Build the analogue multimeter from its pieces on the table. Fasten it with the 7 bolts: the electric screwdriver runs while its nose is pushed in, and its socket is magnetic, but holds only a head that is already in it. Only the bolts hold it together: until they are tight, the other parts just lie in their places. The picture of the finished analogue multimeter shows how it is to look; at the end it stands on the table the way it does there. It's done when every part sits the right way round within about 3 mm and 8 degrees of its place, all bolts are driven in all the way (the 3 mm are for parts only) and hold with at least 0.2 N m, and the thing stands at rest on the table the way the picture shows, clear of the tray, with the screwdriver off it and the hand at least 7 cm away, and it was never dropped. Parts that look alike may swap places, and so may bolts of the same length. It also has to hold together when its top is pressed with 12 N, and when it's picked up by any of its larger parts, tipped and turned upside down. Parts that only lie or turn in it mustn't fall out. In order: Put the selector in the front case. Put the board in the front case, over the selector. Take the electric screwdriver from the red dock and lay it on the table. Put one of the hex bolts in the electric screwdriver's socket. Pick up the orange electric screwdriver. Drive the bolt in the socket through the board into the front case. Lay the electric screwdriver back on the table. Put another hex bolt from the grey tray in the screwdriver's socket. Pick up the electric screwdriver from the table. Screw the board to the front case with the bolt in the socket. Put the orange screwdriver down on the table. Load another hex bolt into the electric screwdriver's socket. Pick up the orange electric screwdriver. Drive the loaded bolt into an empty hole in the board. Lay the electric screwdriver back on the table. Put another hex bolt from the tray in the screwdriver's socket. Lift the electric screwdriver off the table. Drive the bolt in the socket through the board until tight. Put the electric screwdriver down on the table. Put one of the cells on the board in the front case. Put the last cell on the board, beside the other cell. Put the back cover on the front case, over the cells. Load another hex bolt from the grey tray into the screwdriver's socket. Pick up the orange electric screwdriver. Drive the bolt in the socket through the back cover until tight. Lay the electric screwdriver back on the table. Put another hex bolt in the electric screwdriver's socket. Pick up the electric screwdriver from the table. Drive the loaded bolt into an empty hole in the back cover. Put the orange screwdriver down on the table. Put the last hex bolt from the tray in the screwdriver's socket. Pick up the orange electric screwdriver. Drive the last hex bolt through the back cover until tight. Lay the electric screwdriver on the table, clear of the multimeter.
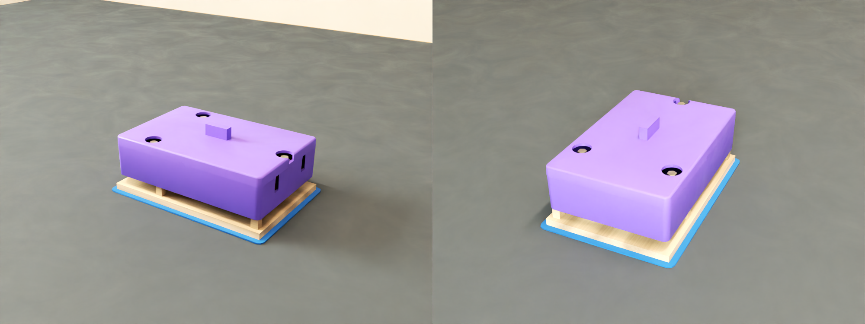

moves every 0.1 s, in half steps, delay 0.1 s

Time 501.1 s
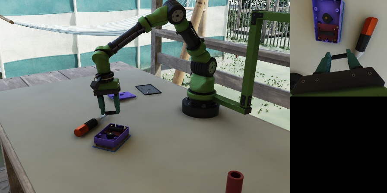C520 R464615523512599496402513516049e524519539

R517506405502532502500
R515512425502526502500
R511518447500518502500
R506516470500510502500
R502506489500504500500
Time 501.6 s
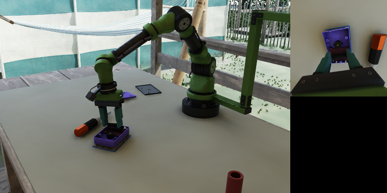C520 R468618503510599496408511538049e527524528

hold
R500500502
hold
hold
R500500500
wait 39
R500504500
R500508500
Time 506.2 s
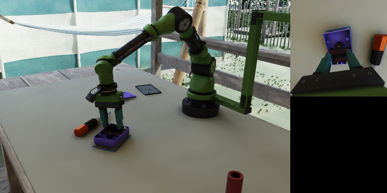C520 R468619502510599496409511539049e527525528

R500510500
R500510500
R500510500
R498508502
R496506503
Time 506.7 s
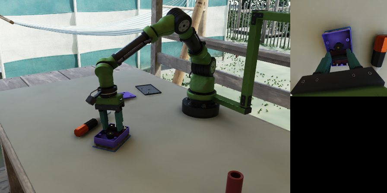C520 R468621502510599496409511539049e526526527

R494504501500500502500
R496506501501500506500
R500508500504500509500
R500506502504500511500
R500506502504500511500
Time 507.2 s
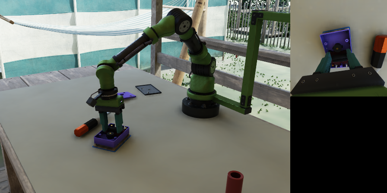C520 R468623502507600497408507539049e528526526

R500508500504500507500
R500508500503500504500
hold
hold
hold
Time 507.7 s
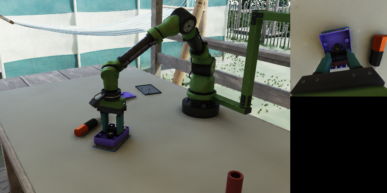C520 R468623502500600500408500540049e530526525

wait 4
R500508500500500500515
R500508500500500500505
hold
hold
R500504500
hold
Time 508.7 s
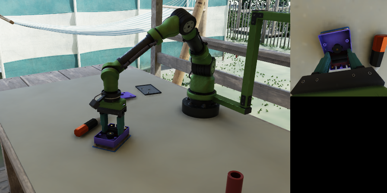C520 R468624502500600500408500540054e530526524

hold
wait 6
R500494500
R500484500
R500478500
R500478498
